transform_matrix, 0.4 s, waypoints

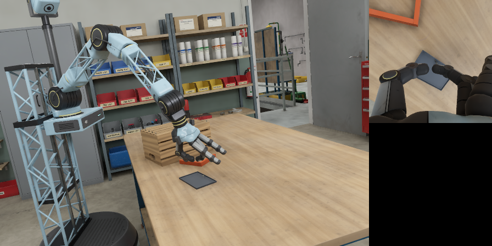R 767 -394 833, 22 18 -96, 89 -44 12, 5, tips 0 -15 158, 30 125 157, 0 13 161, -30 119 162. Base. Camera 860 -1593 1250, -10 97 -20, 99 7 -13
matrix: 0.398 0.892 0.216 0.767 0.880 -0.437 0.184 -0.394 0.258 0.117 -0.959 0.833; gripper: 0.005; thumb: 0.000 -0.015 0.158; index: 0.030 0.125 0.157; middle: 0.000 0.013 0.161; ring: -0.030 0.119 0.162
base: 0.000 0.000 0.000

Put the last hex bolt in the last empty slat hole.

matrix: -0.028 0.991 0.133 0.791 0.999 0.023 0.037 -0.410 0.034 0.134 -0.990 0.794; gripper: 0.006; index: 0.030 0.124 0.158; ring: -0.030 0.124 0.157
